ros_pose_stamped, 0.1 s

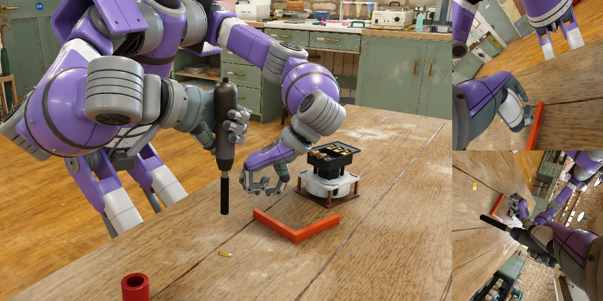R 569 -335 1031, 82 45 -35, -51 85 -11, 0, tips 64 96 79, 21 34 79, 5 30 66, -11 29 67. L 456 -123 822, -1 -1 -100, 92 40 -1, 2, tips 17 -34 107, 18 -59 108, 6 -43 74, -10 -40 66. Base. Camera 882 -871 1254, -53 77 -36, 82 57 0
right_pose: {position: {x: 0.5691, y: -0.3354, z: 1.0311}, orientation: {x: -0.250, y: 0.783, z: 0.106, w: 0.560}}
right_gripper: {position: 0.0000}
right_thumb: {thumb_x: 0.0639, thumb_y: 0.0965, thumb_z: 0.0789}
right_index: {index_x: 0.0209, index_y: 0.0344, index_z: 0.0790}
right_middle: {middle_x: 0.0052, middle_y: 0.0297, middle_z: 0.0660}
right_ring: {ring_x: -0.0114, ring_y: 0.0294, ring_z: 0.0667}
left_pose: {position: {x: 0.4563, y: -0.1230, z: 0.8218}, orientation: {x: -0.548, y: -0.837, z: 0.005, w: 0.001}}
left_gripper: {position: 0.0021}
left_thumb: {thumb_x: 0.0173, thumb_y: -0.0342, thumb_z: 0.1068}
left_index: {index_x: 0.0181, index_y: -0.0595, index_z: 0.1082}
left_middle: {middle_x: 0.0065, middle_y: -0.0431, middle_z: 0.0740}
left_ring: {ring_x: -0.0099, ring_y: -0.0399, ring_z: 0.0665}
base: {forward: 0.0000, left: 0.0000, turn_left: 0.000}

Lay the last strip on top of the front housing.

right_pose: {position: {x: 0.5691, y: -0.3347, z: 1.0317}, orientation: {x: -0.251, y: 0.784, z: 0.106, w: 0.558}}
right_thumb: {thumb_x: 0.0640, thumb_y: 0.0957, thumb_z: 0.0796}
right_index: {index_x: 0.0210, index_y: 0.0344, index_z: 0.0766}
right_middle: {middle_x: 0.0048, middle_y: 0.0312, middle_z: 0.0639}
right_ring: {ring_x: -0.0115, ring_y: 0.0315, ring_z: 0.0619}
left_pose: {position: {x: 0.4566, y: -0.1226, z: 0.8217}, orientation: {x: -0.548, y: -0.837, z: 0.005, w: 0.001}}
left_gripper: {position: 0.0019}
left_index: {index_x: 0.0184, index_y: -0.0591, index_z: 0.1079}
left_middle: {middle_x: 0.0064, middle_y: -0.0432, middle_z: 0.0741}
left_ring: {ring_x: -0.0100, ring_y: -0.0399, ring_z: 0.0666}
base: {forward: -0.0010, left: -0.0317, turn_left: 0.000}
